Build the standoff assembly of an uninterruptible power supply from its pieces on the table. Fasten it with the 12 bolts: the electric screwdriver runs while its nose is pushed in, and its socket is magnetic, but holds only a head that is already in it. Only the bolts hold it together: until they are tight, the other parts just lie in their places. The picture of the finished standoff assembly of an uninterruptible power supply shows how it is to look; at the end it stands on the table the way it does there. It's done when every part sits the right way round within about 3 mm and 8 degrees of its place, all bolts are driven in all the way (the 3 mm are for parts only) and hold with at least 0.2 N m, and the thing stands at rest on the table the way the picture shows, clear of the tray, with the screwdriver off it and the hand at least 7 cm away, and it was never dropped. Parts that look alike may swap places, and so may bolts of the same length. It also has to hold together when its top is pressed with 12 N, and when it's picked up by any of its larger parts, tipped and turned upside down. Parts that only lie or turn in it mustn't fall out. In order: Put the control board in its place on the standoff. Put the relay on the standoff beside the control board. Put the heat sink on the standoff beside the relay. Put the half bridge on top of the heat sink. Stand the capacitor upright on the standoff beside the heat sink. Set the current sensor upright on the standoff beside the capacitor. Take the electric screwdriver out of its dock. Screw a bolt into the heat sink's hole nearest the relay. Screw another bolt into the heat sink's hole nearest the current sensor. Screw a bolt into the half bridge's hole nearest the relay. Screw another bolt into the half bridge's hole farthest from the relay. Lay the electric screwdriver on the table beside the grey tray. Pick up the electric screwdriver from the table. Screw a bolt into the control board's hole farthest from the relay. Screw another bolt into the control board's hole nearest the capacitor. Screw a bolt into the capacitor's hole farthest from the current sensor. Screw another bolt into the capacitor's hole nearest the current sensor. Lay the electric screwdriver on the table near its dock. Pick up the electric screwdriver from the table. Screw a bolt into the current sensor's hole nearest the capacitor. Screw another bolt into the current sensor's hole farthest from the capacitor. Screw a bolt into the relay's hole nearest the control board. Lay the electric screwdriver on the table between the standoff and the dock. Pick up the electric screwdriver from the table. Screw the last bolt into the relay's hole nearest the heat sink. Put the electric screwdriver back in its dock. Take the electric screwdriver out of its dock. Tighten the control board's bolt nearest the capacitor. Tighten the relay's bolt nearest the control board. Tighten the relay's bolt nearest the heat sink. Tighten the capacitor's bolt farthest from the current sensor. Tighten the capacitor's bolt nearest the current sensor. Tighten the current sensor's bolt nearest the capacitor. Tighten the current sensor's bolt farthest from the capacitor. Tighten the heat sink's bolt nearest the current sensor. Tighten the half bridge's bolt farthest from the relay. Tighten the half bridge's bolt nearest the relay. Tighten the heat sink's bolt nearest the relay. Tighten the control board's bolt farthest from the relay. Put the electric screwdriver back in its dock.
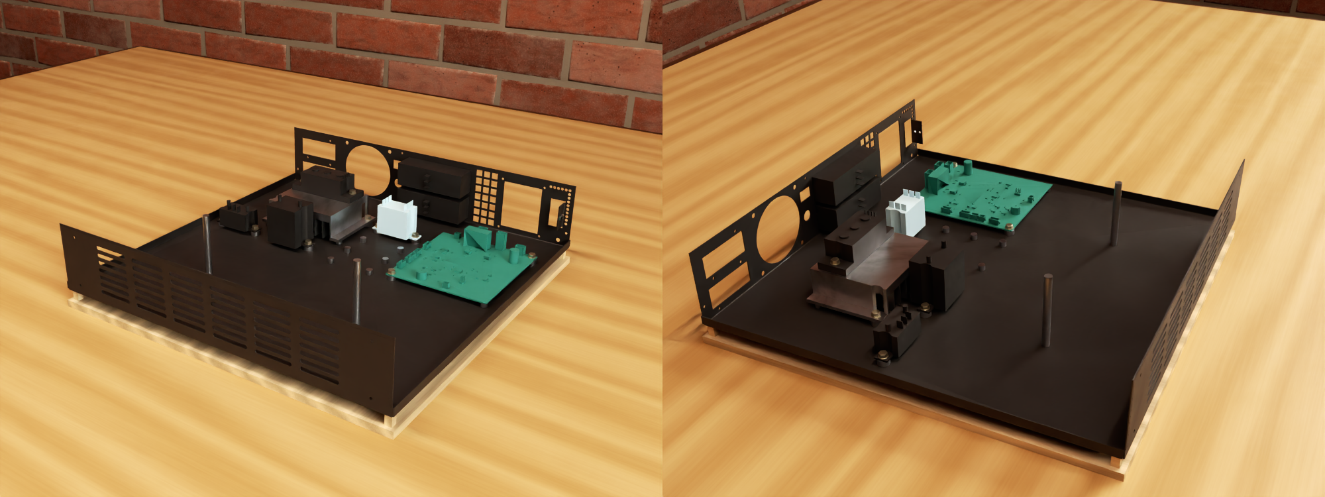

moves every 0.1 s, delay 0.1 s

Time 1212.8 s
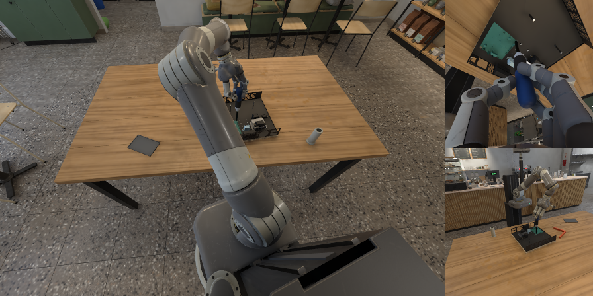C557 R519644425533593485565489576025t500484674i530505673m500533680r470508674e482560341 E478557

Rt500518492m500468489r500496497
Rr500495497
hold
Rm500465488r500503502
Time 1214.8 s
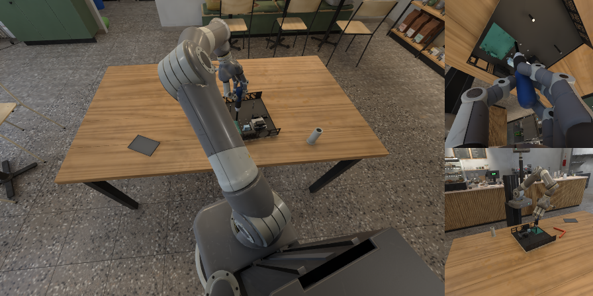C557 R519645425533593485565489576025t500485674i530505673m500533680r470509676e482560341 E478557

Rt500517492m500468489r500496497
hold
Rt500518492m500465488r500501500
R500502499r500503502
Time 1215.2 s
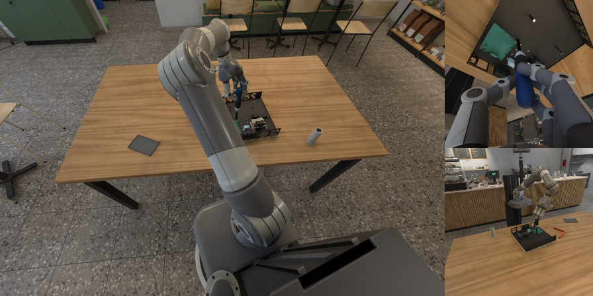C557 R519646425533593485565489576025t500484674i530505673m500532680r470508674e482560341 E478557

Rt500519491
hold
R500500500t500518492m500468490r500495498
R500499500r500495497
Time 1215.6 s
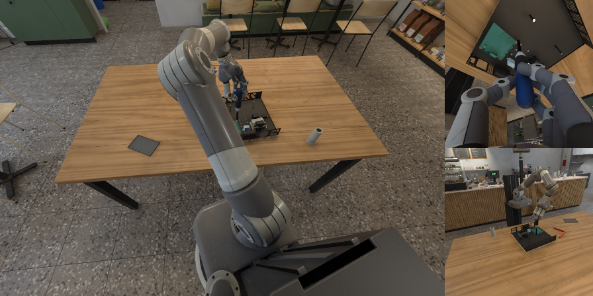C557 R519646425533593485564489576025t500484674i530505673m500532680r470510676e482560341 E478557

hold
Rt500519491m500466488r500502501
Rr500504502
hold
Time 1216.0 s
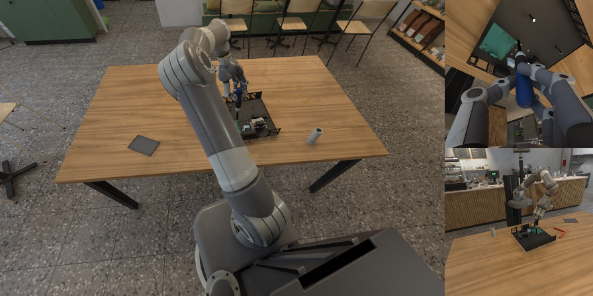C557 R519645425533593485565489576025t500484674i530505673m500532680r470508675e482560341 E478557

Rr500502501
R500500499t500518492m500468490r500496498
R500499499
R500498500
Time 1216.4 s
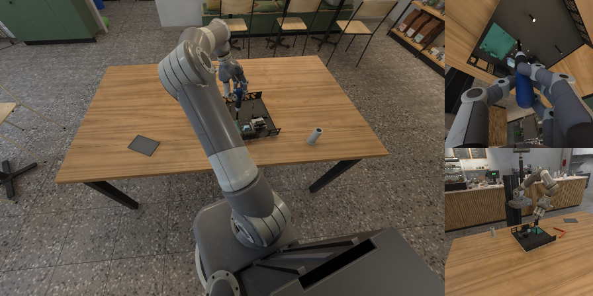C557 R519645425533593485565490576025t500484674i530505673m500532680r470510676e482560341 E478557

R500497500t500520491m500466488r500502501
hold
hold
hold
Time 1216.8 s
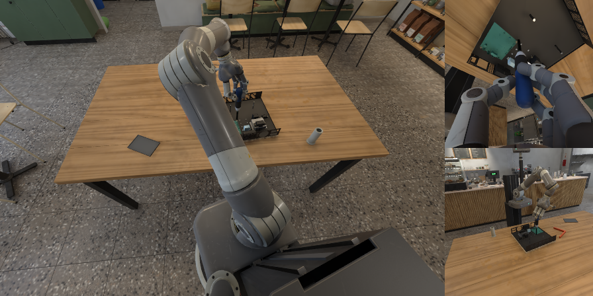C557 R519645425533593485565490576025t500483675i530505673m500532680r470509675e482560340 E478557

Rt500520490
Rt500519492m500469490r500496498
hold
Rt500520490m500467488r500501500
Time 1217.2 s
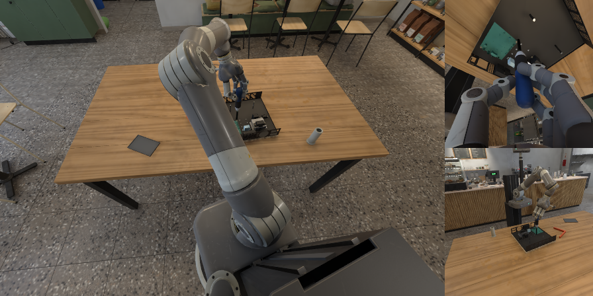C557 R519645425533593485565490576025t500483675i530505673m500532680r470509675e482560341 E478557

Rm500466488
Rr500503501
hold
hold
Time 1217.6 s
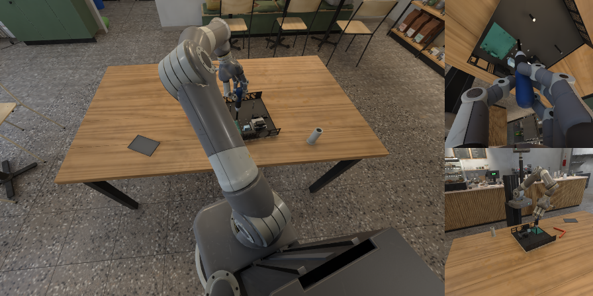C557 R519645425533593485565490576025t500484675i530505673m500532680r470510675e482560341 E478557

Rt500519492m500468490r500495498
hold
Rt500520490m500466488r500499500
Rr500502501
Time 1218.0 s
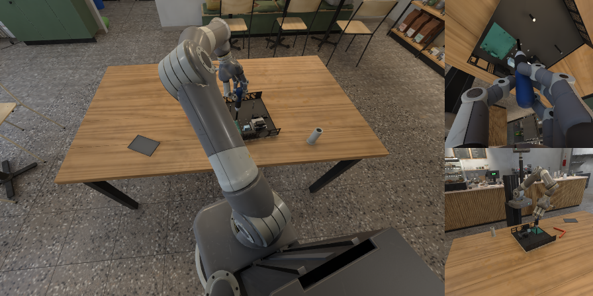C557 R519645425533593485565490576025t500484675i530505673m500532680r470508675e482560341 E478557

R500497500
R500494500r500502501
R500488500
R500482499
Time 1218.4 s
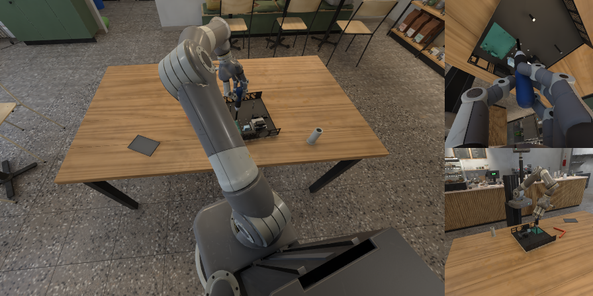C557 R519644425533593485565490576025t500484675i530505673m500532680r470510675e482560340 E478557

R501475499500502500500t500518491m500468489r500495497
R500473498500503500500
R500480498501503500500
R499490497501504500500t500520491m500466488r500503502
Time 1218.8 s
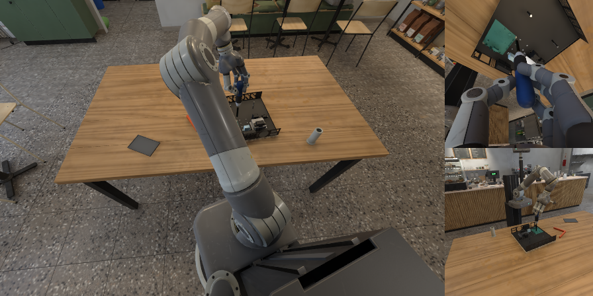C557 R519633425532593484567490574025t500484674i530505673m500532680r470507674e484556338 E478557

R500503498r500504503
R500514499500502500500
R499519499t500518492m500468490r500496498
R499516499e493506501
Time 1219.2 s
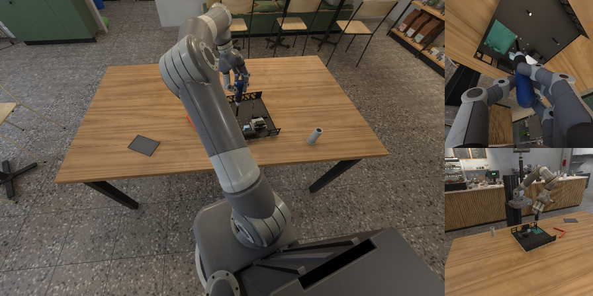C557 R519635424531593484569489571025t500484674i530505673m500532680r470511676e484557339 E478557

R500511500m500468489
R500506500t500520490m500466487r500503501
Rr500504502
R500499499
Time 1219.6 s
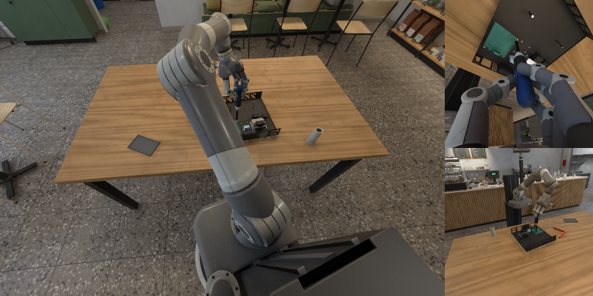C557 R519641424531593483570489571025t500484674i530505673m500532680r470508675e482559340 E478557

hold
Rt500518492m500468489r500495497
R500499500
hold
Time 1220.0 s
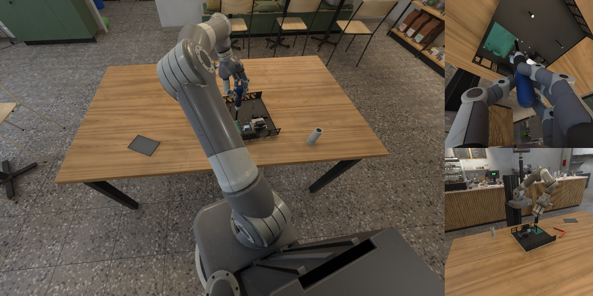C557 R519641424531594484570489571025t500484674i530505673m500532680r470510676e482559339 E478557

Rt500519491m500466487r500503502
Rm500465487
Rr500504502
Rt500518492m500468490r500496498
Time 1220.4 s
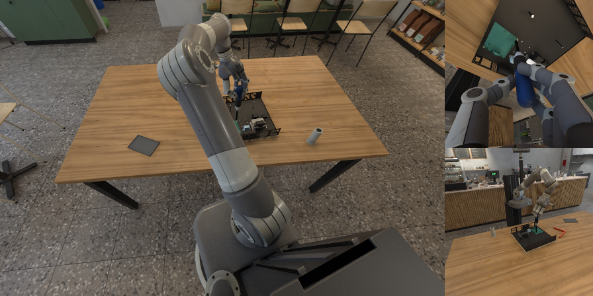C557 R519641424531594484570489571025t500484674i530505673m500532680r470509675e482559339 E478557

Rm500468489
hold
Rt500519491m500466488r500503502
Rm500466487
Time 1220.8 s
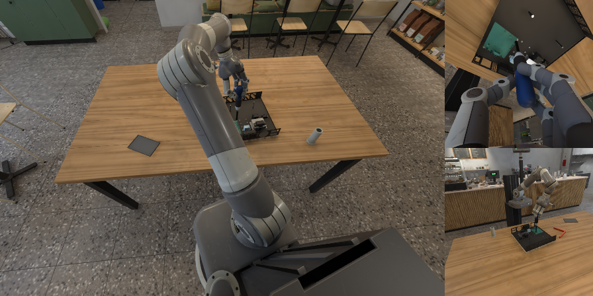C557 R519641424531594484570489571025t500484674i530505673m500532680r470508675e482559339 E478557

hold
Rm500468489r500496497
hold
hold
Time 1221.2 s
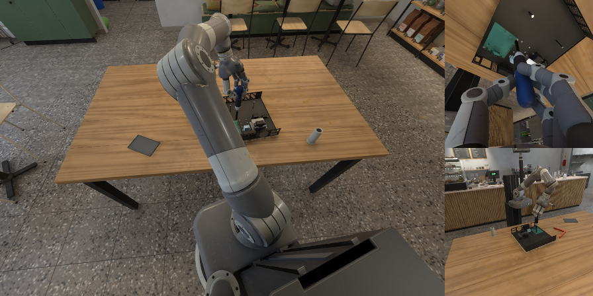C557 R519641424531594484570489571025t500484674i530505673m500532680r470509675e482559339 E478557

Rm500466488r500503502
Rr500504503
Rm500466487
R499500501501500499500m500468490r500496498
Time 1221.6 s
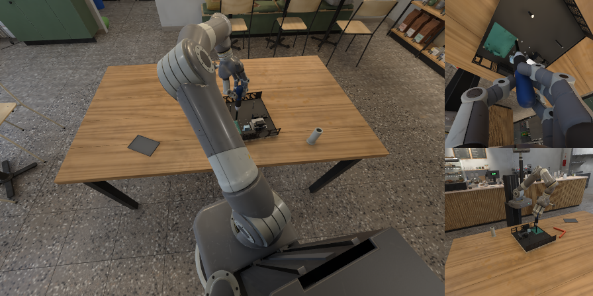C557 R519641424531594484570489571025t500484674i530505673m500532680r470510676e482559339 E478557

R499502502502500498500m500468489
R499504501
R500504500m500466487r500503501
R501503500r500504502
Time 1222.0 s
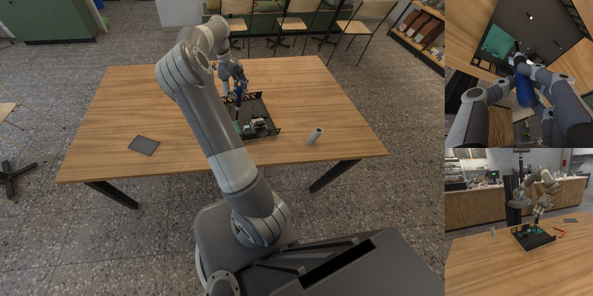C557 R519643424533593485569487571025t500484674i530505673m500532680r470508674e481560339 E478557

R501502500
R500501500m500468489r500496498
R500501499
hold
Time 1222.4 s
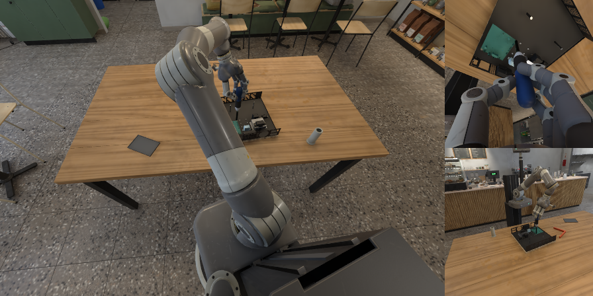C557 R519644424533593485569487571025t500484674i530505673m500532680r470509675e481560340 E478557

Rm500466488r500503502
hold
hold
Rm500468489r500496497
Rt500518492r500495497
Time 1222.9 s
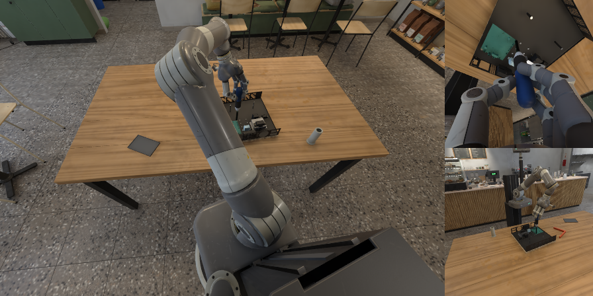C557 R519644424533593485569487571025t500484674i530505673m500532680r470510676e480560339 E478557

hold
Rt500519491m500466488r500503502
hold
hold
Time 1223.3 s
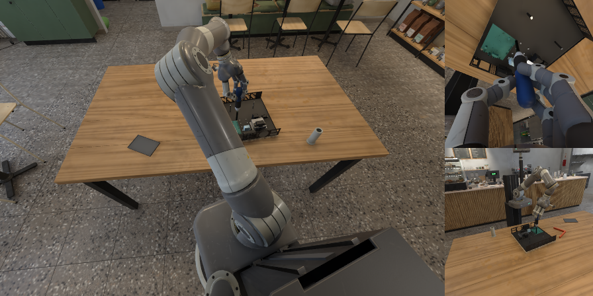C557 R519644424533593485569487571025t500484674i530505673m500532680r470509675e480560339 E478557

Rt500518492m500468490r500496498
Rm500468489
hold
Rt500519491m500466487r500502501
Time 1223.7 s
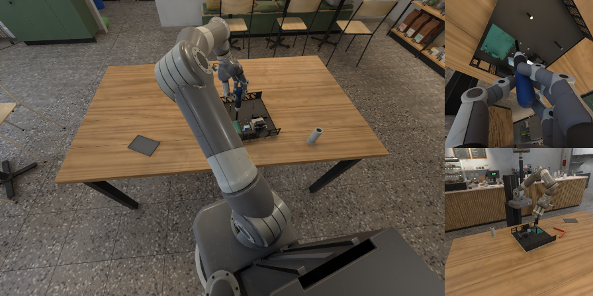C557 R519644424533593485569487571025t500484674i530505673m500532680r470508675e480560339 E478557

Rr500503502
R500499500
R500498499m500466488
R500497499m500468489r500495497
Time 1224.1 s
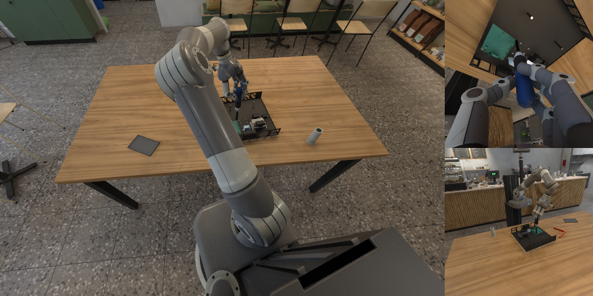C557 R519644424533593485569487571025t500484674i530505673m500532680r470510676e480560339 E478557

Rt500518492
hold
R500500500t500519491m500466488r500503502
R500501500m500466487r500504502
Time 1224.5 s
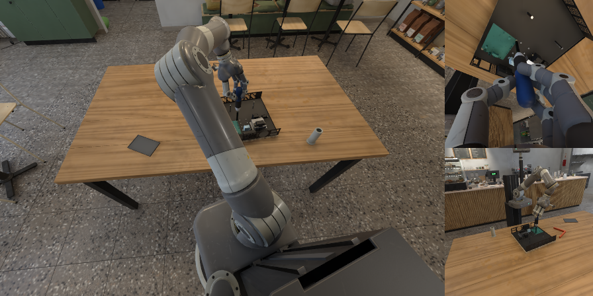C557 R519643424533593485569487571025t500484674i530505673m500532680r470507674e480560339 E478557

R500501500r500504502
Rm500468489r500496497
Rr500495497
R500501500
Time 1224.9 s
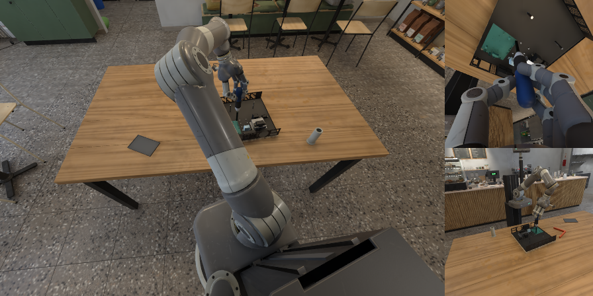C557 R519644424533593485569487571025t500484674i530505673m500532680r470509675e480560339 E478557

Rm500466488r500503502
hold
Rr500504502
Rt500518492m500468489r500496498
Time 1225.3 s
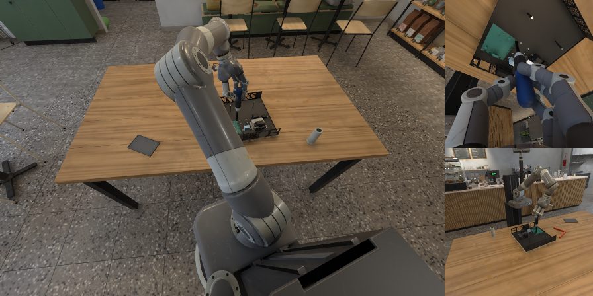C557 R519644424533593485569487571025t500484674i530505673m500532680r470510676e480560339 E478557

hold
hold
Rt500519491m500466488r500503502
hold
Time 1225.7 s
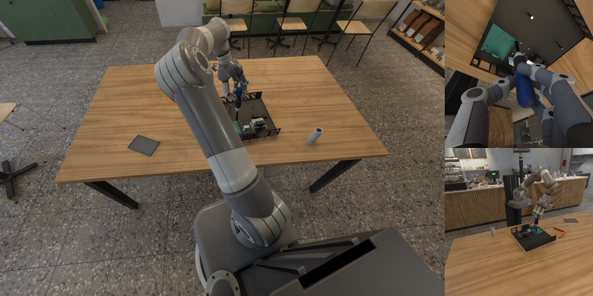C557 R519644424533593485569487571025t500484674i530505673m500532680r470507674e480560339 E478557

hold
Rt500518492m500468490r500496498
Rm500468489r500495497
hold
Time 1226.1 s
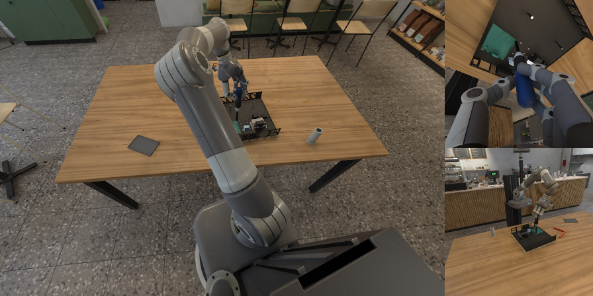C557 R519644424533593485569487571025t500484674i530505673m500532680r470509675e480560339 E478557

Rt500519491m500466487r500503501
Rr500504502
R501501500
R501502500t500518492m500468489r500496498
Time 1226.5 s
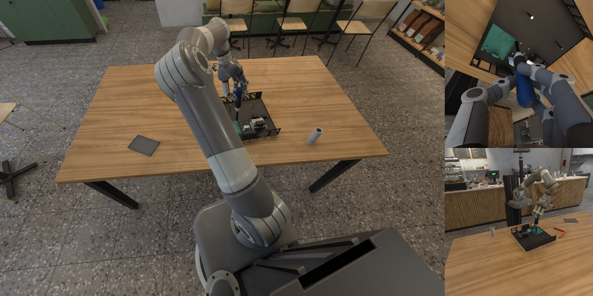C557 R519644424533593485569487571025t500484674i530505673m500532680r470510676e480560339 E478557

R500503500
R500503500
R500503500t500519491m500466488r500503502
R500503500
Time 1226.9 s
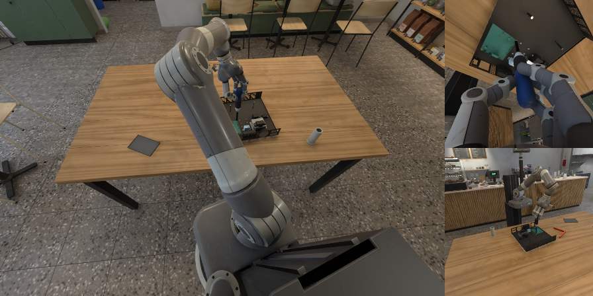C557 R519644424533593485569487571025t500484674i530505673m500532680r470507674e480560339 E478557

hold
Rt500518492m500468489r500496497
R499503500r500495497
hold
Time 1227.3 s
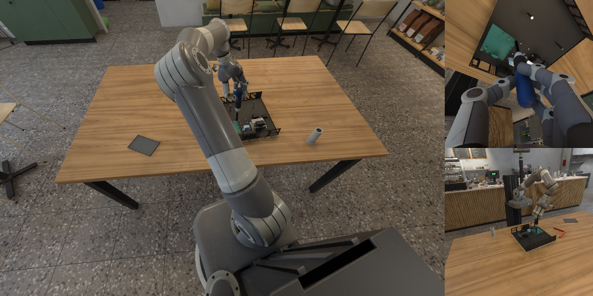C557 R519644424533593485569486571025t500484674i530505673m500533680r470509675e480560339 E478557

R500502499t500519491m500466487r500503502
Rm500465487
R500502500
Rt500518492m500468489r500496498
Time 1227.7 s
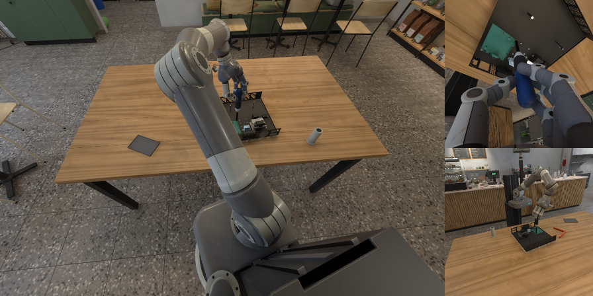C557 R519645424533593485569486571025t500484674i530505673m500533680r470510676e480560339 E478557

R500503500
hold
Rt500519491m500466487r500503501
hold
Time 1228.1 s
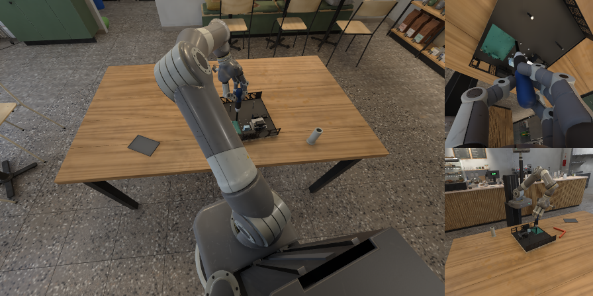C557 R519645424533593485569486571025t500484674i530505673m500533680r470508674e480560339 E478557

R500503500
Rt500518492m500468489r500496498
hold
hold
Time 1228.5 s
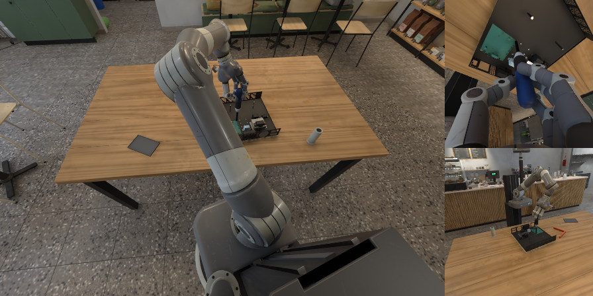C557 R519645424533593485569486571025t500484674i530505673m500533680r470508674e480560339 E478557

Rm500465488r500503502
Rt500519491
hold
R499503500t500518492m500468489r500496497
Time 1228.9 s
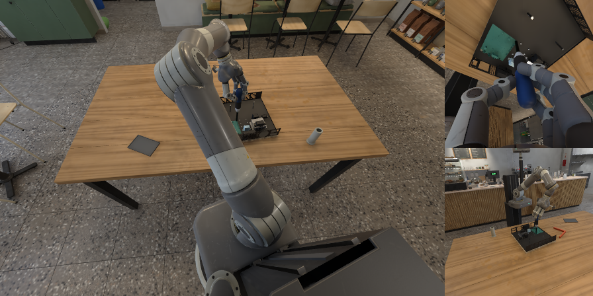C557 R519645424533593485569486571025t500485674i530505673m500533680r470510676e480560339 E478557

Rr500495497
hold
Rm500465488r500503502
R500503500t500519491
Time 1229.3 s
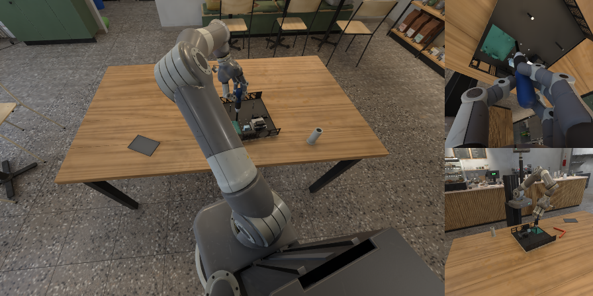C557 R519645424533593485569486571025t500484674i530505673m500533680r470508674e480560340 E478557

hold
Rt500518492m500468489r500496498
hold
R500503500
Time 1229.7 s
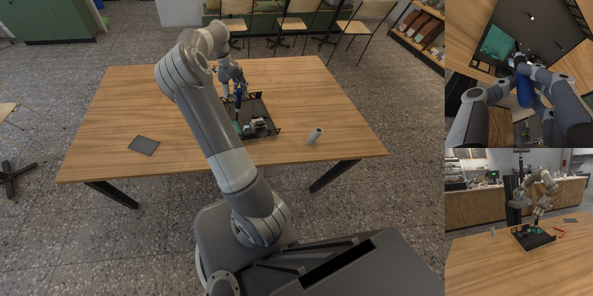C557 R519646424533593485569486571025t500484674i530505673m500533680r470508675e480560340 E478557

Rt500519491m500465487r500502501
Rr500504502
hold
R500503500m500465488r500502501
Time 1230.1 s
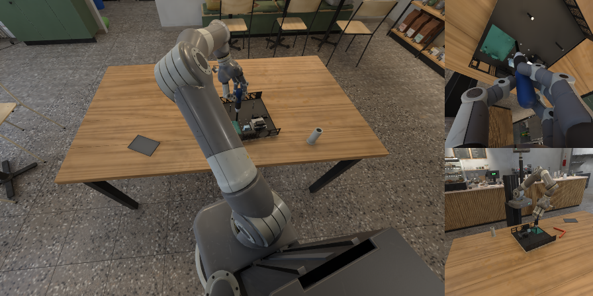C557 R519646424533593485569486571025t500485674i530505673m500533680r470510676e480560340 E478557

Rt500517492m500468489r500495497
hold
hold
R500503500t500518492m500465488r500503502
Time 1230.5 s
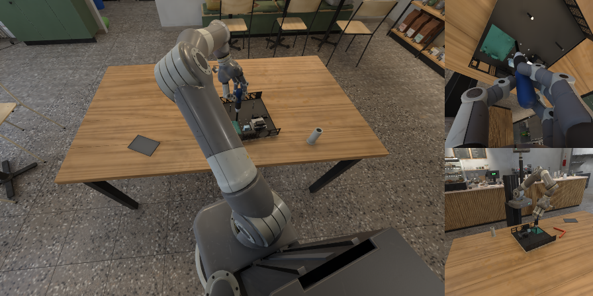C557 R519646424533593485569486571025t500485674i530505673m500533680r470508674e480560340 E478557

hold
hold
Rt500517492m500468489r500496498
hold
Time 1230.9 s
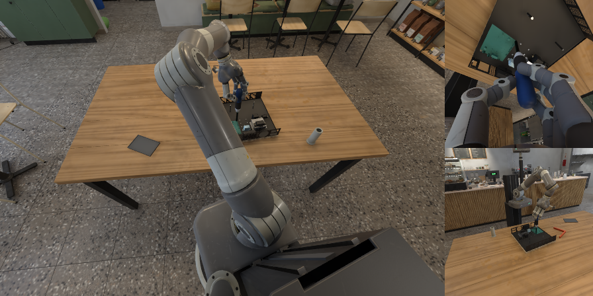C557 R519646424533593485569486571025t500485674i530505673m500533680r470510676e480560340 E478557

hold
Rt500518491m500465487r500502501
Rt500518492r500503502
hold
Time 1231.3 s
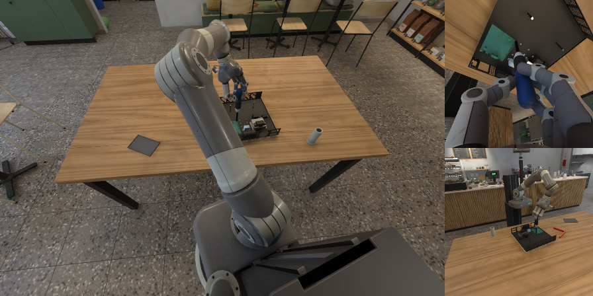C557 R519646424533593485569486571025t500485674i530505673m500533680r470509675e480560340 E478557

Rm500465488
Rm500467489r500495497
hold
hold
